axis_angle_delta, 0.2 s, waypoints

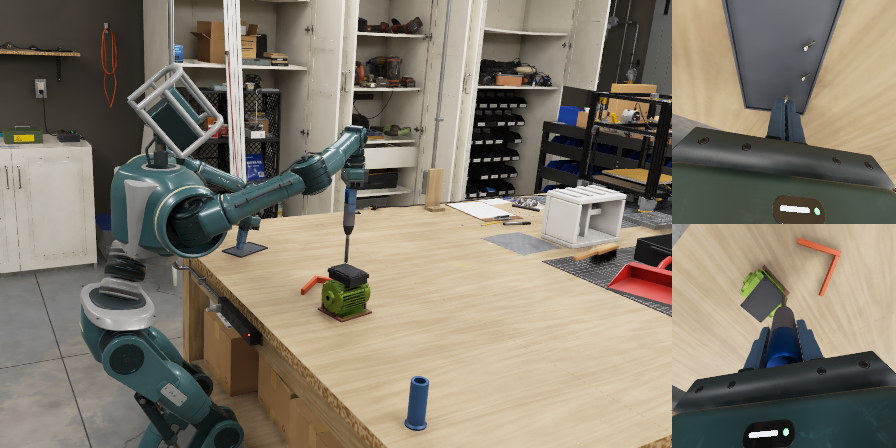R 549 -132 307, 0 0 -100, 34 94 0, 35. L 417 408 30, -24 -8 -97, 34 -94 0, 2. Base. Camera -415 -1737 795, 48 83 -28, 87 -48 6

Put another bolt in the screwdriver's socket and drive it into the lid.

right position: -0.3 0.6 3.0; rotation: -0.95 -0.31 0.05 0.2; gripper: 0.0
left position: 0.1 -0.7 2.6; rotation: 0.18 -0.45 -0.87 2.3; gripper: 0.0
base: 0.0 0.0 0.0
